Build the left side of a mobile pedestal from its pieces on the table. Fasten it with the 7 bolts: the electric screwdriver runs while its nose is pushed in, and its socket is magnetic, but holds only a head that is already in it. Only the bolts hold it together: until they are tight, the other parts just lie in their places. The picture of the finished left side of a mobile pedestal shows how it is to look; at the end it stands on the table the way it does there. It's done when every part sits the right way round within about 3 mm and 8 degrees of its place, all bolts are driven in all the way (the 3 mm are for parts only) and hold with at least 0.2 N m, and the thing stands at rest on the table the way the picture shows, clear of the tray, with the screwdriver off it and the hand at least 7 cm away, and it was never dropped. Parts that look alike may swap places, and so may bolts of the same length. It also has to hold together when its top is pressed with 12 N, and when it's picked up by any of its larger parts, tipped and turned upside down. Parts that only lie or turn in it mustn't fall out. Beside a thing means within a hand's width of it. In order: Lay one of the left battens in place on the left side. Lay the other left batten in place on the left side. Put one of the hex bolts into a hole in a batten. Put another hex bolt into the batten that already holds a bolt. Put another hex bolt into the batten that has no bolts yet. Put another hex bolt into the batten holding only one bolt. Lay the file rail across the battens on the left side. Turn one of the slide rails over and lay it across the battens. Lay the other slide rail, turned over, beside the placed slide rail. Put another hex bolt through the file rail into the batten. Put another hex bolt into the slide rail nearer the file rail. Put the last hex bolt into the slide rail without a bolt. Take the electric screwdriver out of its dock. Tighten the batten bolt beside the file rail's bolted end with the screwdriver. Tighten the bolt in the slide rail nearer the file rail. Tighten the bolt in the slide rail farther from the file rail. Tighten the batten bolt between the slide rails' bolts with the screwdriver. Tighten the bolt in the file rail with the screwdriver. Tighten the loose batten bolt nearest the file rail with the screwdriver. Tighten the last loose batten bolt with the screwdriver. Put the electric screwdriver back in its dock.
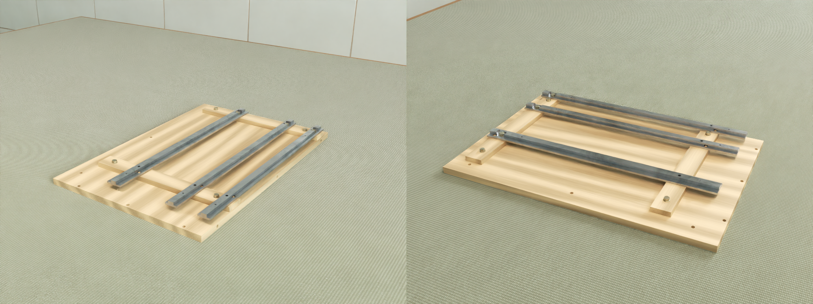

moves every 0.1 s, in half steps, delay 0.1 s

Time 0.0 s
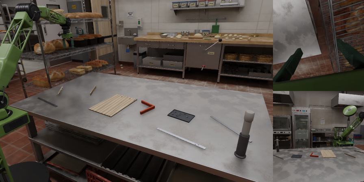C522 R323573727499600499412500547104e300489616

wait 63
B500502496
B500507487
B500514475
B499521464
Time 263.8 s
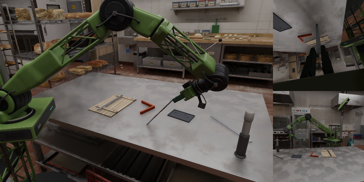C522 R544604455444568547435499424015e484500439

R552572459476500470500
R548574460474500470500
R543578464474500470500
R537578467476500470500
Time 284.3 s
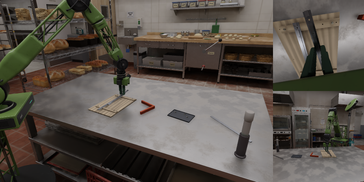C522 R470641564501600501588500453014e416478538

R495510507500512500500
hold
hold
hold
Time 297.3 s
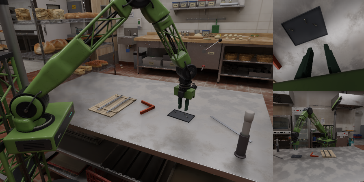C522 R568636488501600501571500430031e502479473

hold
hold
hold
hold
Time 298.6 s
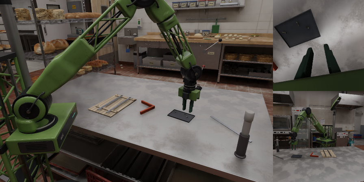C522 R572636485501600501571500429031e505479470

R522496505500486500506
R541494508500474500500
R559492512500462500510
R577490515500452500500
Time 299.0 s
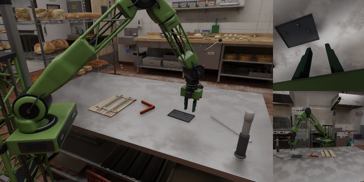C522 R577635486500600501578500438037e507480470

R587488516500444500507
R593488517500440498500
R592488519500440498506
R592486519500442500500
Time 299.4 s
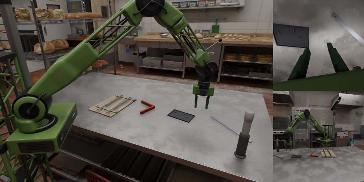C522 R596632490500600501597500475049e514489471

R592486519500442500506
R582490518500446498500
R569492514502454498500
R551494509502468498500
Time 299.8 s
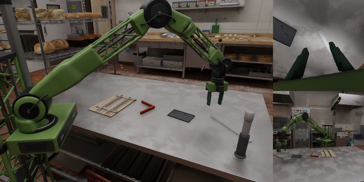C522 R615629494499600501598501519061e522501473

R532498504500482498500
R514496502500490498500
hold
hold
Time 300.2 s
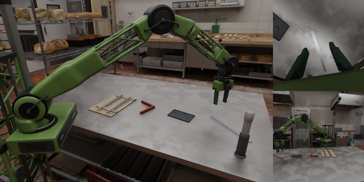C522 R623628495500600501593500536060e525506473

hold
hold
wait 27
B500500505
B500500519
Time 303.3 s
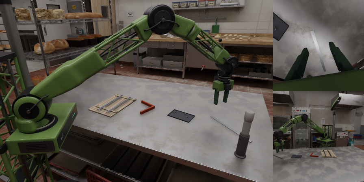C522 R623628495500600502593500536060e525506473

B500500537
B500500549
B500500550
B500500541
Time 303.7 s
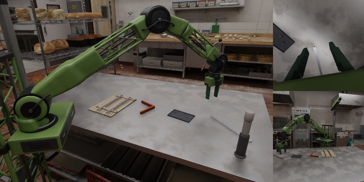C522 R616628521500600502589500545060e521506489

B500500525
hold
hold
hold
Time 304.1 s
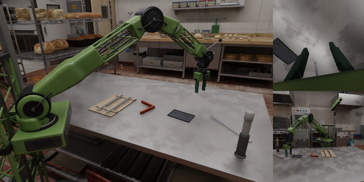C522 R608628542500600501585500552060e516506502

hold
hold
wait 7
R500500500500498500500
R499500496497492504500
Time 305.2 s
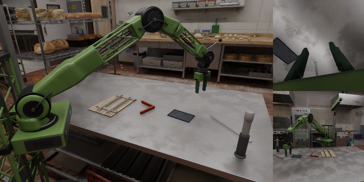C522 R609628541500600502585500552060e516506501

R497502492497484508500
R496506485494470513500
R495506479489458519495
R497506475489450523500
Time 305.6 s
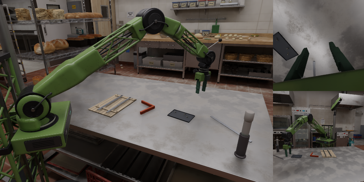C522 R608629539494600498577506563060e518509501

R498506471488444525500
R496508469486440526500
R496508469484440526495
R498506469486440526500
